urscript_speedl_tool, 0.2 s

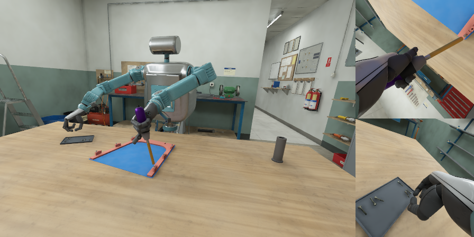R -578 320 874, 15 96 -25, -83 -1 -56, 0, tips 17 37 106, 18 57 108, 6 43 74. L -99 176 507, 32 22 -92, 93 -28 26, 0, tips 65 -96 79, 21 -30 74, 5 -27 62. Base. Camera 353, 1 24 97, 100 -4 0

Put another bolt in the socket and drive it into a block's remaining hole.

speedl(in_tool([0.000, 0.000, 0.000, 0.00, 0.00, 0.00]), a=5) # right
rq_move(255) # right
set_thumb([0.000, 0.000, 0.000]) # right
set_index([0.000, 0.000, 0.000]) # right
set_middle([0.000, 0.000, 0.000]) # right
speedl(in_tool([-0.016, 0.011, 0.007, 0.02, 0.05, -0.05]), a=5) # left
rq_move(254) # left
set_thumb([0.000, 0.000, 0.000]) # left
set_index([0.000, 0.000, 0.000]) # left
set_middle([0.000, 0.000, 0.000]) # left
set_base([0.000, 0.000, 0.00])
